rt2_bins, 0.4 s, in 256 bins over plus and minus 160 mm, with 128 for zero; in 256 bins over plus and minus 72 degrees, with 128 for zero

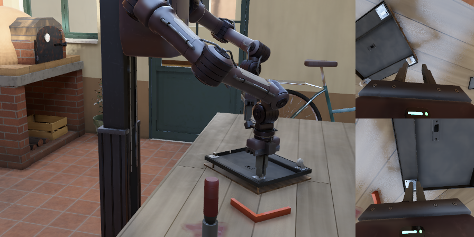R 442 -84 823, -1 0 -100, 67 74 -1, 7. L 353 240 920, 0 0 -100, -26 97 0, 38. Base. Camera 531 -1446 1367, -26 93 -26, 96 28 1

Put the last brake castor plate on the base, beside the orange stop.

0 128 128 124 128 128 128 254 128 128 128 128 128 128 167 128 128 128
